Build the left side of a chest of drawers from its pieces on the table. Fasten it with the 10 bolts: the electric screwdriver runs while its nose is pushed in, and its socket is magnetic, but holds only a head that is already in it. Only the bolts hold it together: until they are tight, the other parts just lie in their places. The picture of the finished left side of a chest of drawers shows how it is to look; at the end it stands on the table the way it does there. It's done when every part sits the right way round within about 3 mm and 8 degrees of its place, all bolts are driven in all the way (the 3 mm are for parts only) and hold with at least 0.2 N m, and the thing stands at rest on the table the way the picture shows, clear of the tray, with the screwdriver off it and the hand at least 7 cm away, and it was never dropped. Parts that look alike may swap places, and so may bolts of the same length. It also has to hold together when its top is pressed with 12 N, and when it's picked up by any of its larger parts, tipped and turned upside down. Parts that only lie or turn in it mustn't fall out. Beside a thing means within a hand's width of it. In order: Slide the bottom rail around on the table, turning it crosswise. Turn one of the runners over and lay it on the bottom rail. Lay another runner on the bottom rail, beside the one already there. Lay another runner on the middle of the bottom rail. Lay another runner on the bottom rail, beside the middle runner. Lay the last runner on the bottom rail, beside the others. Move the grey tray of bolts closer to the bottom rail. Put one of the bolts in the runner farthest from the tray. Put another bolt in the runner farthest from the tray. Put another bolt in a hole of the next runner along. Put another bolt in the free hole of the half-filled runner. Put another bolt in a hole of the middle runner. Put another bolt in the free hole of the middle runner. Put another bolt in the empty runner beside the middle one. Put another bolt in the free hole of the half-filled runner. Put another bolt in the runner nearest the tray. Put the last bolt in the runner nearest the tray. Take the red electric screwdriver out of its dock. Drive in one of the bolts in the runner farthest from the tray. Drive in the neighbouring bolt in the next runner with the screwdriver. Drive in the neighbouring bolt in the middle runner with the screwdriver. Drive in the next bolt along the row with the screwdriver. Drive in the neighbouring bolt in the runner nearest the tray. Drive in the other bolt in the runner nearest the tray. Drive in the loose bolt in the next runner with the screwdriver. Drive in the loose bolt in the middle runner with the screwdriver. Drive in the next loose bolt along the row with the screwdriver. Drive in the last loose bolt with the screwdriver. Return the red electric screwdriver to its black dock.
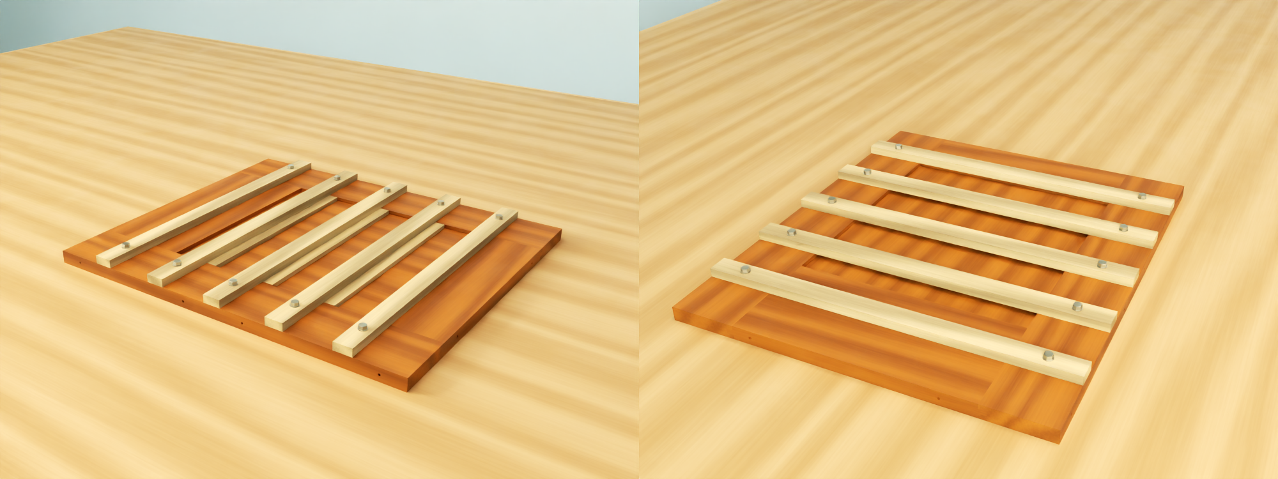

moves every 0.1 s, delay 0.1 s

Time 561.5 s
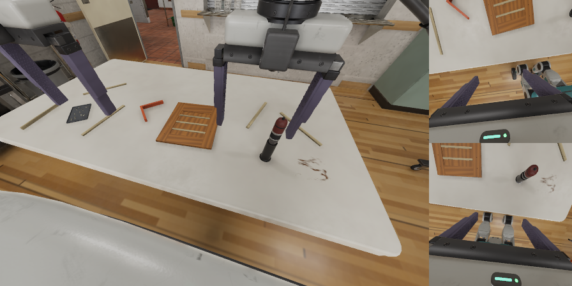C549 R518554305500600502596501472128e580520281 L423553320502600500596498472128e374498264 E516550

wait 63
R500499500 L500499500
R500494500 L500494500
R500486500e500486500 L500486500e500486500
R500479500e501477500 L500479500e499477501
R500475500e501473501 L500475500e498472501
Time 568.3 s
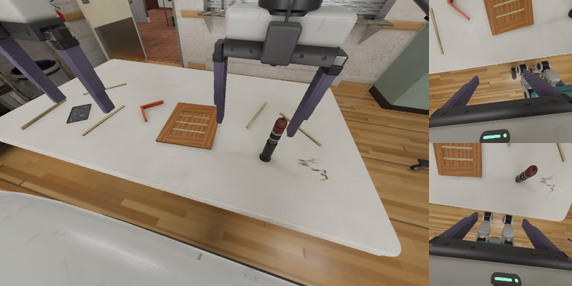C549 R518553305499600501596501472128e580519281 L423551320502600500596498472128e375497264 E516550

R500474500e501474501 L500475500e498472501
R500476500e501476502 L500476500e497474501
R500482500e501481502 L500481500e497479502
R500491500 L500490500
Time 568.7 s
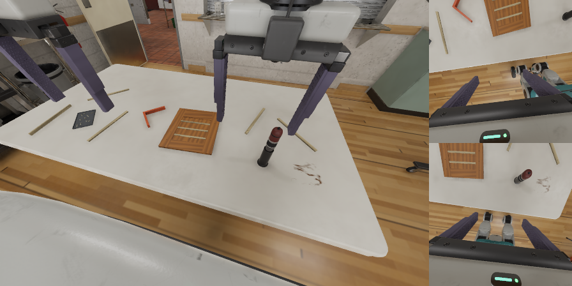C549 R518552305499600502596501472128e580517281 L423550320502600500596498472128e375496264 E516550

hold
hold
hold
hold
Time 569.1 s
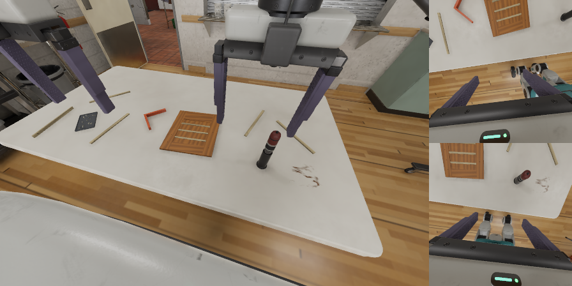C549 R518553305500600501596501472128e580519281 L423551320502600500596498472128e375497264 E516550

hold
L500500500
E504498
E519490
E535481
E538479
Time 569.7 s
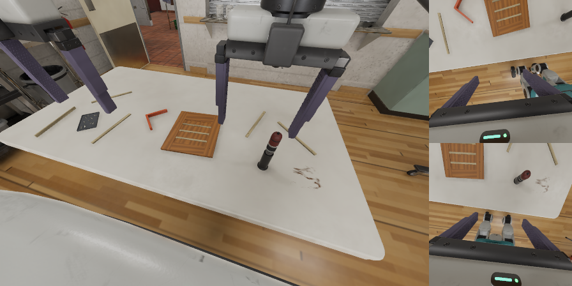C549 R519553304500600502595501470128e581519279 L425551322502600500595498470128e376498267 E517549

hold
hold
hold
hold
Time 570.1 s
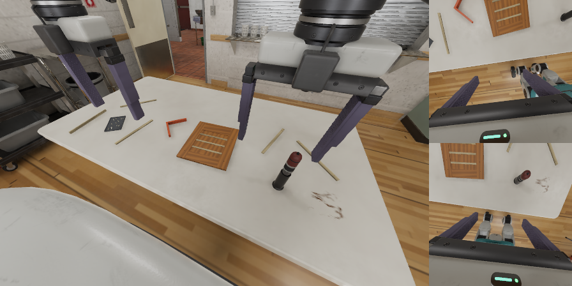C545 R528554300500600502591501458128e586520267 L437552330502600500591498458128e381499281 E525545

hold
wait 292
B503500500
B514500500
B528500500
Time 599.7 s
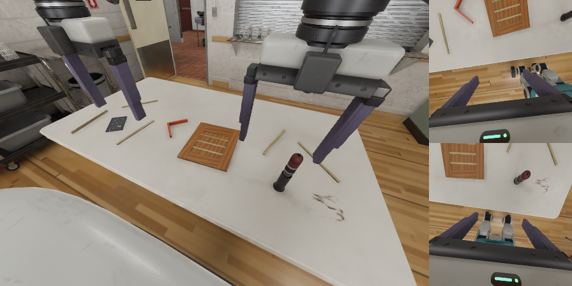C544 R529554300500600502590501457128e587520267 L437552330502600500590498457128e381499282 E525545

B537500500
B536500500
B524500500
B508500501
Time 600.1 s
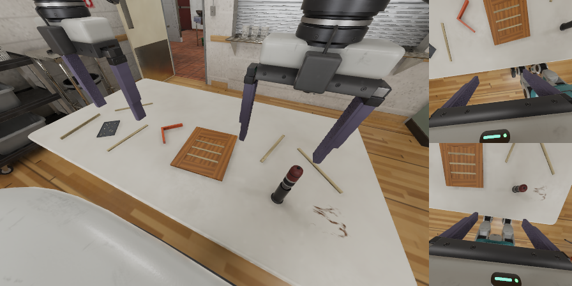C545 R528555300500600501590501457128e586520265 L437553330502600499591498458128e380499280 E525545

R497498497 L497499496 B499500505
R495499499501499500500 L494499495501499500500 B497500512
R493500503500498500500 L491500497500498500500 B499500519
R492501505500497500500 L489501496500497500500 B500500526
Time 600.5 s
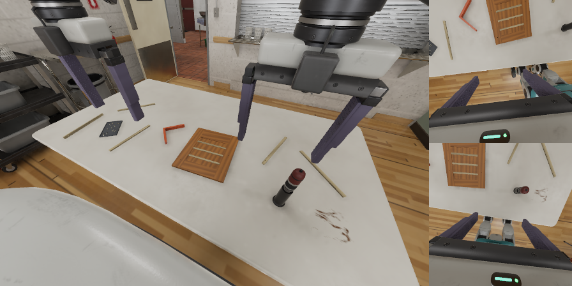C544 R527554301499600502591501459128e585520268 L435552329502600500591498459128e380501281 E525545

R491500504500497500500 L488500495500497500500 B500500533
R490500503500497500500 L488500493500497500500 B500500539
R491500503500497500500 L489500494500497500500 B500500544
R492500503500497500500 L489500495499497500500 B501500550
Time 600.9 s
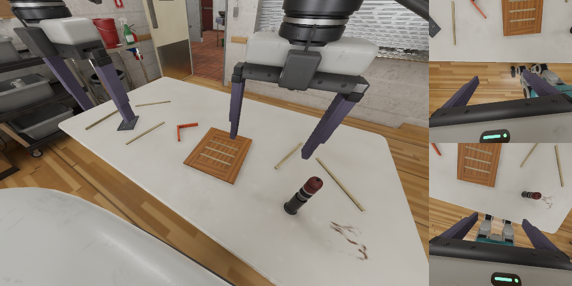C544 R524554302499600501593501463128e583520267 L431553327502600500593498463128e378504281 E525545

R492500503500497500500 L490500494499497501500 B501500556
R491500503500497500500 L490500494500497501500 B500500561
R492500502500498500500 L490500494 B500500565
R493500502501498500500 L491500494500498500500e495505494 B500500569
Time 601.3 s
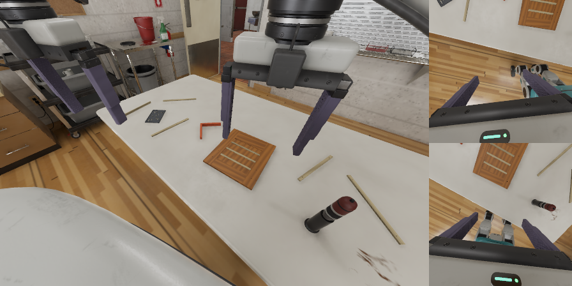C545 R520554303499600501594501467128e580519268 L426553324502600500594498467128e375509280 E525545

R494500502501498500500 L493500496 B500500573
R495500502500498500500 L493500496500498501500 B500500576
R495500501 L493500496e499500493 B500500579
R495500501500499500500 L495500497500498500500 B500500581
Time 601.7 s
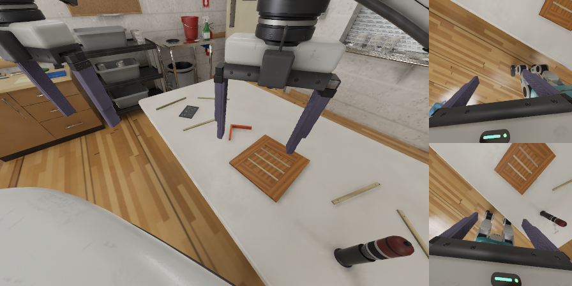C544 R518555304499600501595501469128e578519269 L423553322502600500595498469128e373512278 E525545

R496499501 L496499497e500496492 B500500583
R497499501501499500500 L497499497 B500500583
L498500498e501493494 B500500584
R500500500500499500500 B500500584
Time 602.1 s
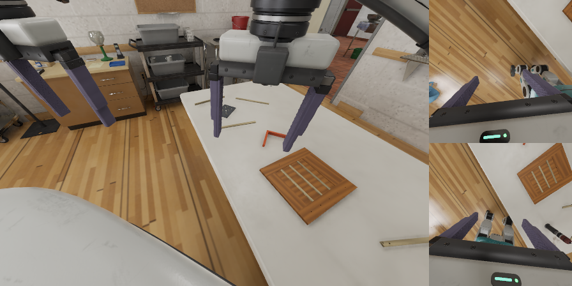C545 R516554305499600502596501471128e577519269 L422552321502600500596498471128e373511275 E525545

B500500583
R500501500500500500500 Le502494497 B500500581
R501500500 L501500501 B500500579
R502500499500501500500 L502500501 B500500577
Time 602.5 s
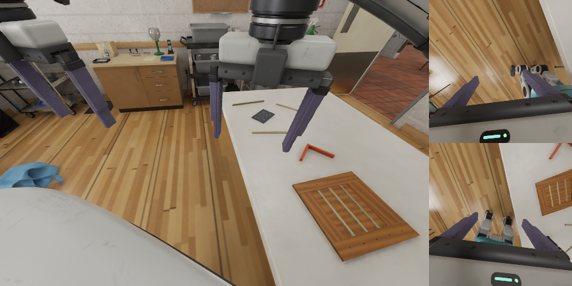C545 R516555305500600501596501471128e575519272 L422553321502600500596498471128e371508270 E525545

R503500499 L503499502 B500500574
R504500499500501500500 L504499503500501500500 B500500571
R505500498500502500500 L505500503500502500500 B500500567
R505500498 L506500503500502501500 B500500563
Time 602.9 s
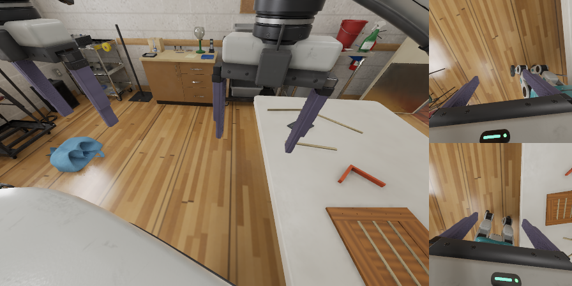C545 R518555304500600501595501469128e576519271 L423553322502600500595498469128e372507271 E525545

R505500498500502500500 L507500504500502501500 B500500558
R506500498500502500500 L508500505500502500500e504497508 B500500553
R507500498500502500500 L509500505500502500500 B500500547
R508500498500502500500 L510500505500502500500e505497509 B500500541
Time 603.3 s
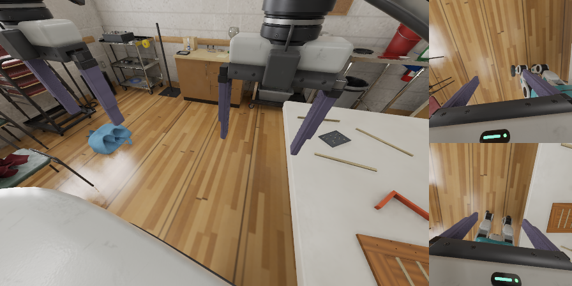C544 R520555304500600501594500467128e579519269 L426553324502600500594498467128e375506275 E525545

R509500497500503500500 L510500506500503500500 B500500534
R509500497500503500500 L510500506500503500500 B500500528
R509500497500503501500 L511500505500503500500e506494508 B500500522
R508500496500503501500 L512500505500503500500 B500500515
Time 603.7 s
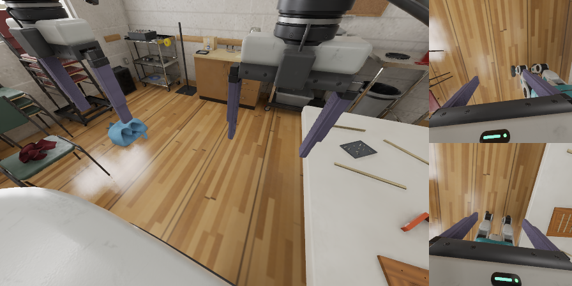C545 R524554302500600501593501463128e582519269 L430553327501600500593499463128e377503278 E525545

R509500496500503500500 L512500506500503499500 B500500508
R509500496500503500500 L512499506500503500500 B496500503
R508500497500503500500 L510500505500502500500 B486500500
R505500497 L507500502e504499505 B475500500
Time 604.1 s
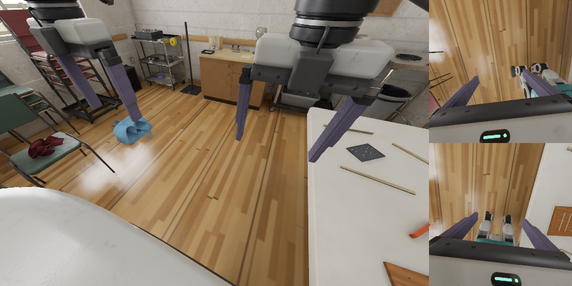C545 R527555300499600501591501458128e585520268 L436553329501600499591499459128e380499280 E525545

R502499496 L503499500501501499500 B473500500
L501499500 B482500500
hold
hold
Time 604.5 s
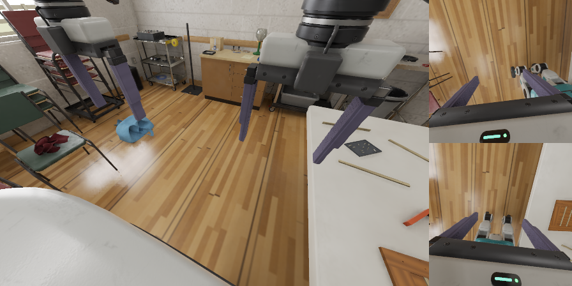C544 R528554300500600502591501458128e587520268 L437552330502600500591498458128e382499282 E525545

hold
hold
hold
hold
